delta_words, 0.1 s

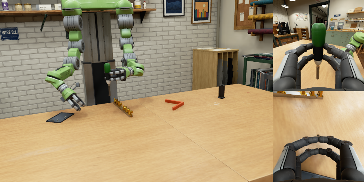R -336 430 1319, 66 71 -23, 3 -33 -94, 0, tips 18 -7 130, 18 6 130, -18 6 130, -18 -6 130. L -171 246 1337, -66 -1 -75, -75 1 66, 22, tips 19 18 145, 18 -19 145, -18 -20 145, -18 18 145. Base. Camera 1242, -1 25 97, 100 5 0

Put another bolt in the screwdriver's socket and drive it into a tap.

R right 23 up 2 away 4 tipaway 1 cw 3 tipright 9t500504498i500493496m500493496r500507496 L up 1 close 15t500469483i499544473m500543473r500456471 B500500500
